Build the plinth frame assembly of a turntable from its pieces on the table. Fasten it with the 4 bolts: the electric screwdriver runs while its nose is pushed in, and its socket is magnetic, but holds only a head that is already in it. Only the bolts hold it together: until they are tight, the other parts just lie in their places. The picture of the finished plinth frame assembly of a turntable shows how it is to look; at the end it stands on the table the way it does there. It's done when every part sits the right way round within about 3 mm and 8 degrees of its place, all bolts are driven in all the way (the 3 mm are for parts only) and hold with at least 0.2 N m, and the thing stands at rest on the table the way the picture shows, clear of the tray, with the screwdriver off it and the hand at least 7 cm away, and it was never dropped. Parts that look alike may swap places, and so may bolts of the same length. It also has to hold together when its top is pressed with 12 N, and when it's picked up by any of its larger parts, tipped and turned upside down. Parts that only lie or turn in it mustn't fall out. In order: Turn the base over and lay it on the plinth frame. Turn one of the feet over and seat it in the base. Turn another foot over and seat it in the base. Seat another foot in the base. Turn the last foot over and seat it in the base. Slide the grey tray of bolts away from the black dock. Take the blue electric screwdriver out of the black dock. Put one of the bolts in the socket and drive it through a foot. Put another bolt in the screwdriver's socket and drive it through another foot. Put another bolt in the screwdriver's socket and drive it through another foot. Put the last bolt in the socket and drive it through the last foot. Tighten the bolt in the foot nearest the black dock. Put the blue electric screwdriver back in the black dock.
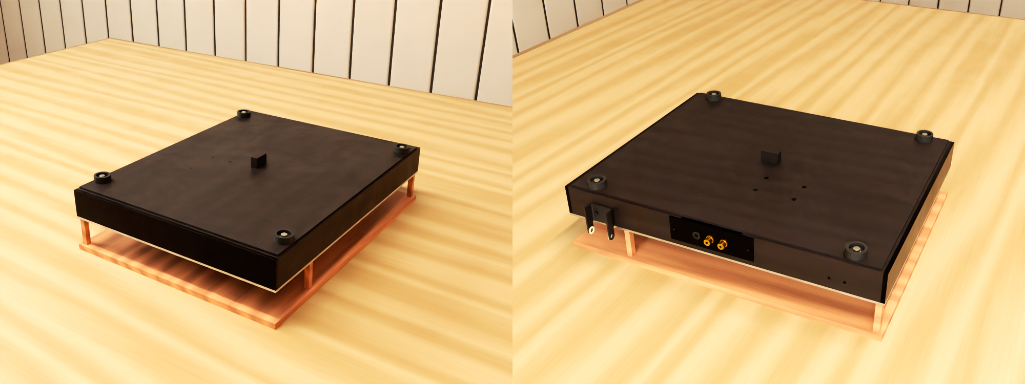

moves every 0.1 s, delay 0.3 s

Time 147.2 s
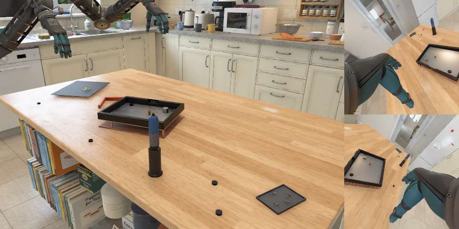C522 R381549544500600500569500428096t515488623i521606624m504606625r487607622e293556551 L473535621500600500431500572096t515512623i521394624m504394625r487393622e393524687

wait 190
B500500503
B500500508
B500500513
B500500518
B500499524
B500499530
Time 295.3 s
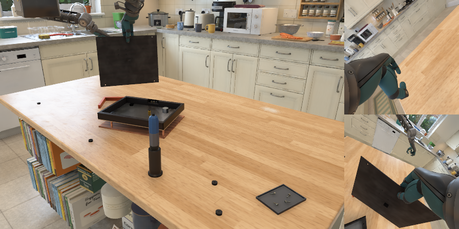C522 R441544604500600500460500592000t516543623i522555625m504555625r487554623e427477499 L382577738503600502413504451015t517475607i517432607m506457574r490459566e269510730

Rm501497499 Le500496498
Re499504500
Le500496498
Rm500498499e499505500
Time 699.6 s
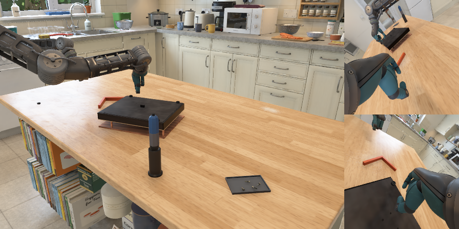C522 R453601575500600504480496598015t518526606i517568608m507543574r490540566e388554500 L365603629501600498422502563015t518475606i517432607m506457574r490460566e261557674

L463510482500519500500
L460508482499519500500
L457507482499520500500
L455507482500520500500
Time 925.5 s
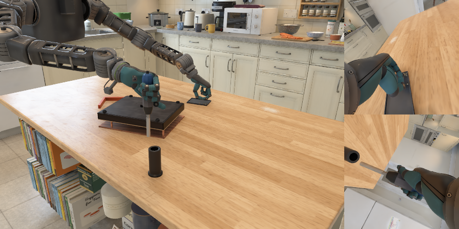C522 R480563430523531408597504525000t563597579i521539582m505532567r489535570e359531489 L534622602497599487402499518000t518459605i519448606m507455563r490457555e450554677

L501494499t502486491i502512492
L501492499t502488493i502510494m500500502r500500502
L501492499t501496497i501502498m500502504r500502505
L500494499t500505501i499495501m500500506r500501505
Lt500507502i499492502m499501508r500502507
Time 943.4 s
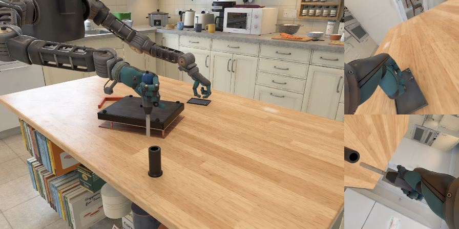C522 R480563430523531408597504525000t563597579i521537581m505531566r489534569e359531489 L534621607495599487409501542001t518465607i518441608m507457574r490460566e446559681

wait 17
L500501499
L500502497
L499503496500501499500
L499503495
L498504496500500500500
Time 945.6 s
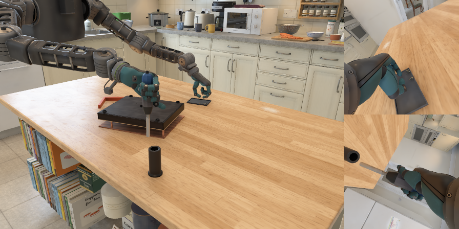C522 R480563430523531408597504525000t563597579i521537581m505531566r489534568e359531489 L534621607495599487409501542001t518465607i518441608m507457574r490460566e446559681

L499503496
L499503496
L499504496
L499504495
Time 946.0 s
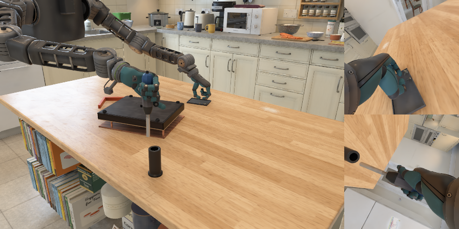C522 R480563430523531408597504525000t563597579i521537581m505531566r489534568e359531489 L533622605496599487410502543001t518465607i518441608m507457574r490460566e446559680

L498504496
L499503496
L499504497
L499503498500500499500
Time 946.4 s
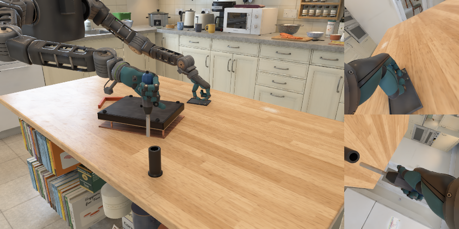C522 R480563430523531408597504525000t563597579i521537581m505531566r489534568e359531489 L533624604496599487409502542001t518465607i518441608m507457574r490460566e445560678

L499503499
L500503500
L500504500
L500503499
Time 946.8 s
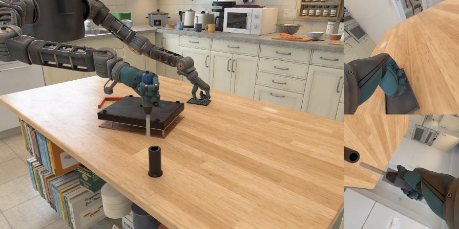C522 R480563430523531408597504525000t563597579i521537581m505531566r489534568e359531489 L532626602496599486409502542001t518465607i518441608m507457574r490460566e445560677

L500503499
L500503500
L500500500
hold
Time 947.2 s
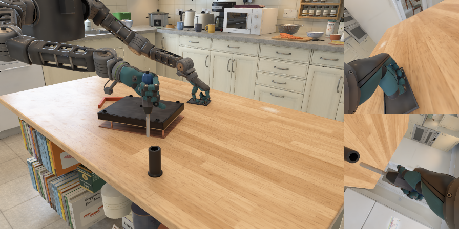C522 R480563430523531408597504525000t563597579i521537581m505531566r489534568e359531489 L532627602497599487409503542001t518465607i518441608m507457574r490460566e445561677

hold
hold
hold
hold
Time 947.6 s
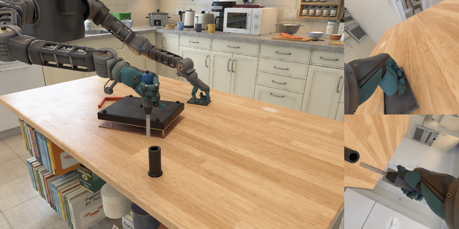C522 R480563430523531408597504525000t563597579i521537581m505531566r489534568e359531489 L532627602497599486409503542001t518465607i518441608m507457574r490460566e445561677

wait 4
L499502499
L499504499t500498499i500501499
L499505499t500499500i500501500
L499506499
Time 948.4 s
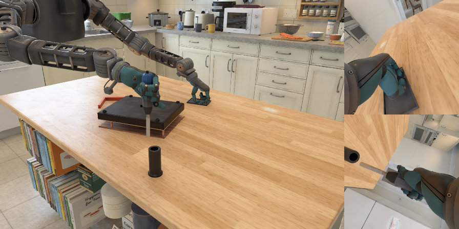C522 R480563430523531408597504525000t563597579i521537581m505531566r489534568e359531489 L532627602497599486409503542001t518465607i518441608m507457574r490460566e445561677

Lt500498499i500501500
L497506500t500495497i500503498m500500497r500500497
L497506499t501493496i501505497
Lm500500497r500500497
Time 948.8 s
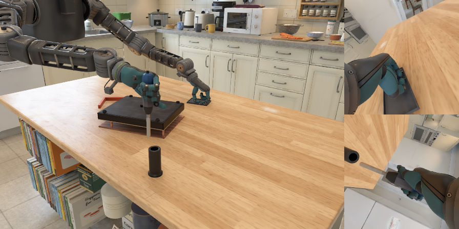C522 R480562430523531408597504525000t563597579i521537581m505531566r489534568e359531489 L533628602497599486409504542000t518464607i518442607m507457574r490460566e445561677

L498504498t500497499i500502500m500500497r500500497
L498505498t500499501i500500502m500500497r500500497
Lm500500497r500500497
L497506498r500499498
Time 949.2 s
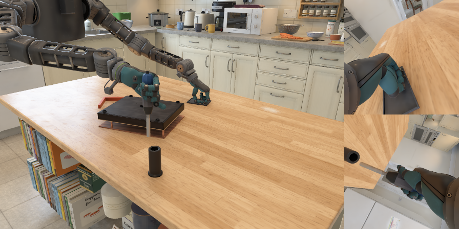C522 R480563430523531408597504525000t563597579i521537581m505531566r489534568e359531489 L533628603497599486409503542000t518459604i519446604m507457570r490460563e444561676

Lm500499498
Lr500499499
Lt500499499
Lm500500501r500500501
L497505498
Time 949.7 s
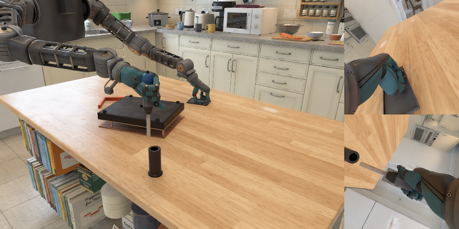C522 R480563430523531408597504525000t563597579i521537581m505531566r489534568e359531489 L533628603497599486409503542000t518460605i519447605m507456566r490459559e444561676

Li499498502
hold
Lt500498500i499499502
hold
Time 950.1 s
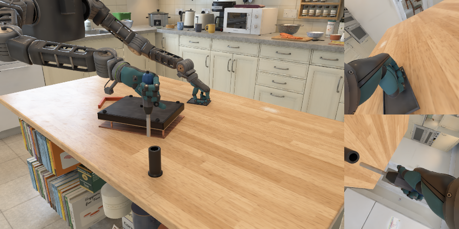C522 R480563430523531408597504525000t563597579i521537581m505531566r489534568e359531489 L533628603497599486409503542000t518460604i519447605m507456567r490459559e444561676

hold
Li500499502m500500501e488514487
L497506498
Lt501497499i500500501
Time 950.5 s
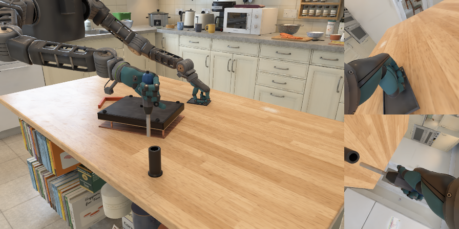C522 R480563430523531408597504525000t563597579i521537581m505531566r489534568e359531489 L533628602497599486409503542000t518460605i519446605m507456567r490459560e444561676

hold
L497504498
L497501498
L497498498
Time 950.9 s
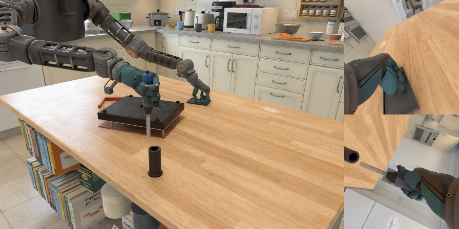C522 R480563430523531408597504525000t563597579i521537581m505531566r489534568e359530489 L533628603497599486409503542000t518460605i519446605m507456568r490459560e442564674

L498495498i500501501
L500491499t500498499i500502500
L501487500
L501488500t500497499i500503499
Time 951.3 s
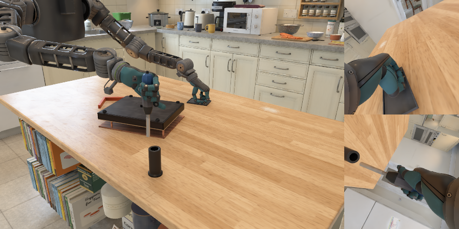C522 R480563430523531408597504525000t563597579i521537581m505531566r489534568e359531489 L532627602497599486409503542000t518459605i519446606m507456568r490459560e441564674

L500500500m500500499r500500499
Lt500496498i500504498m500500498r500499499
Lt501495498i501504498m500500497r500499498
Lt501494497i501505497
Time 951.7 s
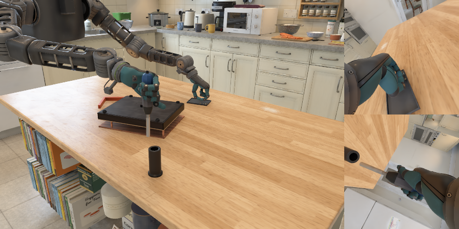C522 R480562430523531408597504525000t563597579i521537581m505531566r489534568e359531489 L532623602497599486409503542000t518458605i519447607m507456568r490459560e442564675

Li501505498m500499498r499499498
Lm500499498
hold
Lr500500499
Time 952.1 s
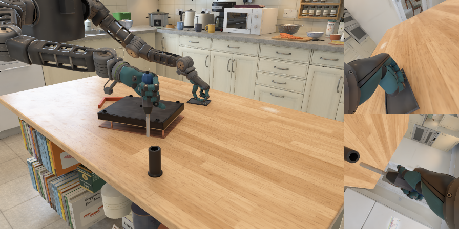C522 R480562430523531408597504525000t563597579i521537581m505531566r489534568e359531489 L532625602497599486409503542000t518458605i519447606m507456565r490458558e442564675

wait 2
L502499500
L502499501
L503499501499500499500
L502497502
L501493501
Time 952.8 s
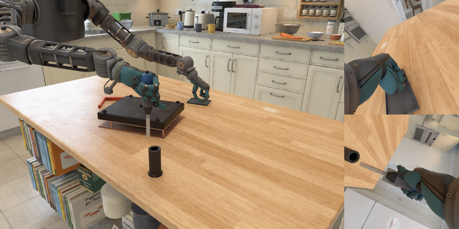C522 R480563430523531408597504525000t563597579i521537581m505531566r489534568e359531489 L532625602497599486409503542000t518458606i519447607m507455563r489457556e442564675

L500490500
L500493499
hold
hold
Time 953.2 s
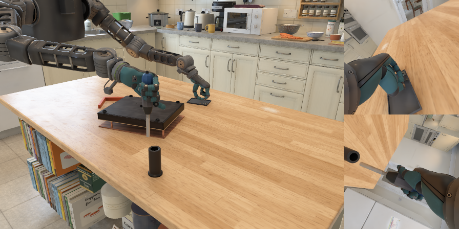C522 R480563430523531408597504525000t563597579i521537581m505531566r489534568e359531489 L533623603497599486409504542000t518458606i519447607m507455563r489457556e442564676

hold
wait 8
L501497500t502489494i502509495r500500501
L501494500t502486491i503513492
L501491500t501488492i502510493m500500501
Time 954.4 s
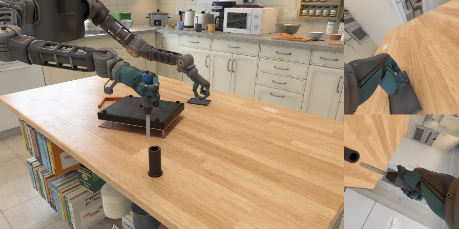C522 R480563430523531408597504525000t563597579i521537581m505531566r489534568e359531489 L533621602497599486409504542000t518458606i519447607m507455563r489457556e442564676

L500492500t501497496i501503497m500502504r500502504
L500495500t500505500i499495500m500503507r500501505
Lt500508501i499493501m499501508r501503507
Li499494502m499500506r500501506
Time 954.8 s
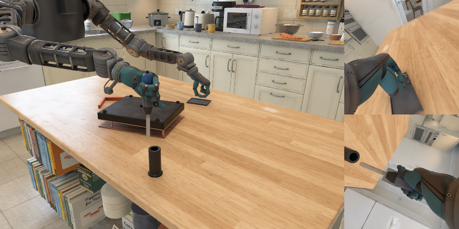C522 R480563430523531408597504525000t563597579i521537581m505531566r489534568e359531489 L533619603497599486409504542000t518458606i520448607m507455564r489457557e442563677

Lm500499504r500501504
hold
hold
hold
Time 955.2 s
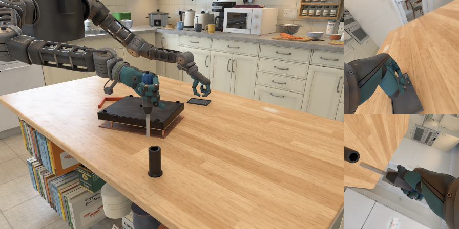C522 R480563430523531408597504525000t563597579i521537581m505531566r489534568e359531489 L533618603497599486409504542001t518465606i519441608m506457572r490460565e442563677

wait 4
L501499500
L501499501500499500500
L501500503
L501501505501499501500
L501503507501499501500
L502504507501499501500
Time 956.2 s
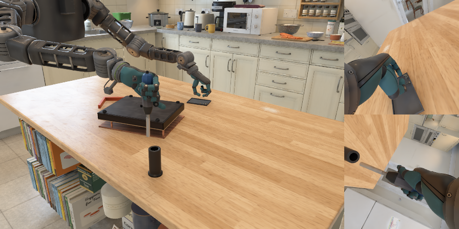C522 R480563430523531408597504525000t563597579i521537581m505531566r489534568e359531489 L533618603497599486409504542001t518466606i518441608m507457574r490460566e442563677

L501506506500499501500
L501505504500499501500
L501504502
hold
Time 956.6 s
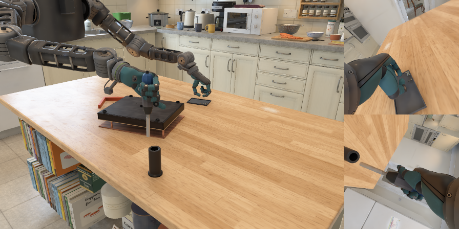C522 R480563430523531408597504525000t563597579i521537581m505531566r489534568e359531489 L534619605496599487409502540001t518466606i518441608m507457574r490460566e442563678

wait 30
L500501499
L500501498
L500502497
L500502496
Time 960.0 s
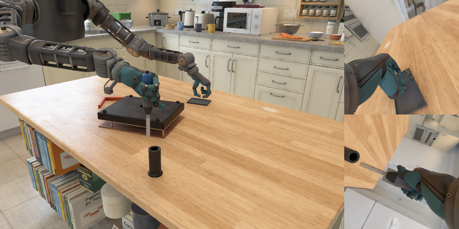C522 R480563430523531408597504525000t563597579i521537581m505531566r489534568e359531489 L534621606496599487408501540001t518466606i518441608m507457574r490460566e442563678

L499503495
L498503495
L498504495
L499504496500500499500
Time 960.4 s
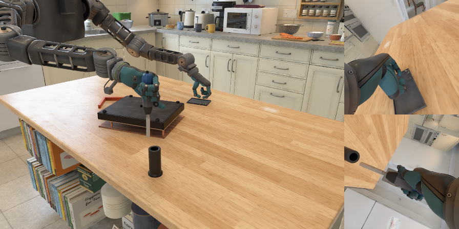C522 R480563430523531408597504525000t563597579i521537581m505531566r489534568e359531489 L534621606496599487408501540001t518466606i518441608m507457574r490460566e442563677

L500504495
L500504496
L499504496
L499503496
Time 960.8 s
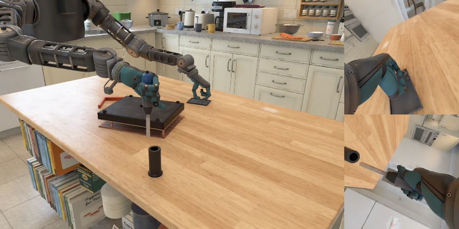C522 R480563430523531408597504525000t563597579i521537581m505531566r489534568e359531489 L533623604496599487408502540001t518466606i518441608m507457574r490460566e442564675

L499504497
L500503498
L500503499
L500503500
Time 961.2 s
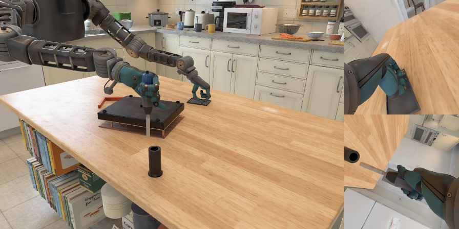C522 R480563430523531408597504525000t563597579i521537581m505531566r489534568e359531489 L533625602497599487408502540001t518466606i518441608m507457574r490460566e442564674

L500503500
L500503500
L500503499
L500503499
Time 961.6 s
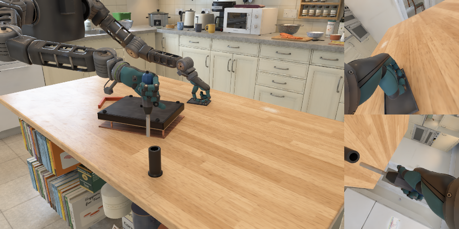C522 R480563430523531408597504525000t563597579i521537581m505531566r489534568e359531489 L533626602497599487408502540001t518466606i518441608m507457574r490460566e442564673

L500503500
L500500500
hold
Li499499500
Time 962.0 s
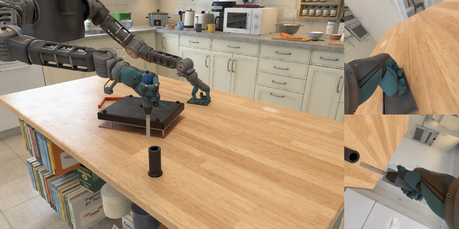C522 R480563430523531408597504525000t563597579i521537581m505531566r489534568e359531489 L533627602497599487408502540001t518466606i518441608m507457574r490460566e441564673

hold
hold
hold
hold
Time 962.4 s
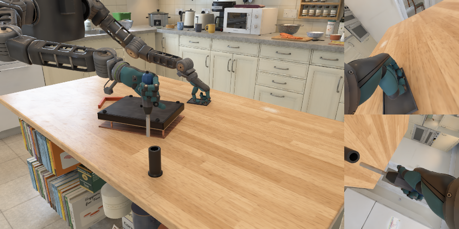C522 R480563430523531408597504525000t563597579i521537581m505531566r489534568e359531489 L533627602497599487408502540001t518466606i518441608m507457574r490460566e441564673

hold
hold
hold
L500502499
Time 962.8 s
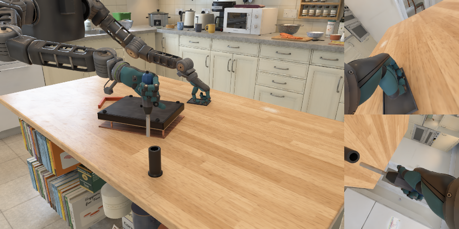C522 R480563430523531408597504525000t563597579i521537581m505531566r489534568e359531489 L533627602497599487408502540002t518466606i518440608m507457574r490460566e441564673

L500504499t500499500
L500506500t500497499i501502499m500500499r500500499
L499506500t500495498i501504499m500500497r500500497
L498506500t500494497i501504499m500500497
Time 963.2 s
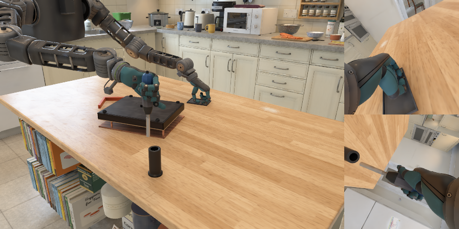C522 R480563430523531408597504525000t563597579i521537581m505531566r489534568e359531489 L533627602497599487408502540002t518466606i518441607m507457574r490460566e441564673

Lt500495497i500503499m500500497r500500497
Li500503499m500500497r500500497
L497505499t500498500m500500497
L497505498t500498500i500502500m500500497r500499497
